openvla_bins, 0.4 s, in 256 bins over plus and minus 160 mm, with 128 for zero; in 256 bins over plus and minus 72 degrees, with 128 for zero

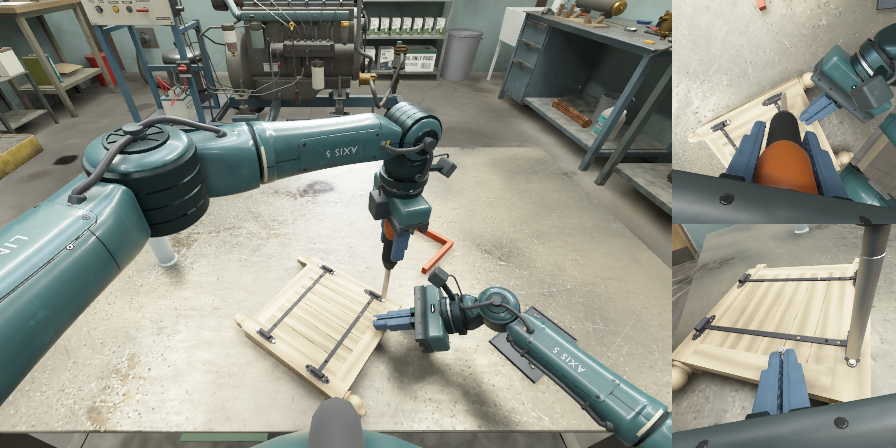R 86 190 595, -88 23 41, 18 -65 74, 2. L 98 36 538, 1 75 66, 26 64 -73, 37. Base. Head 0 41. Camera 578, 0 -75 -66

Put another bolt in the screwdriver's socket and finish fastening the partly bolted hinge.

137 120 113 128 129 127 0 131 113 106 128 128 128 63 128 128 128 128 128
